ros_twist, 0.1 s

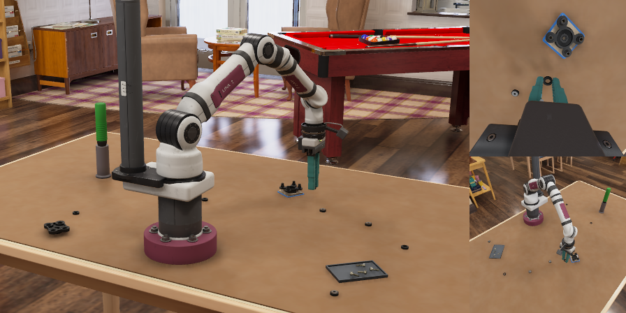R 473 -143 46, 0 -3 -100, 100 2 -1, 17. Camera -1351 -843 701, 85 44 -28, 46 -89 1

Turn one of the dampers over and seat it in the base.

twist: {linear: {x: -0.011, y: 0.149, z: 0.048}, angular: {x: -0.28, y: -0.04, z: 0.15}}
gripper: {position: 0.000}
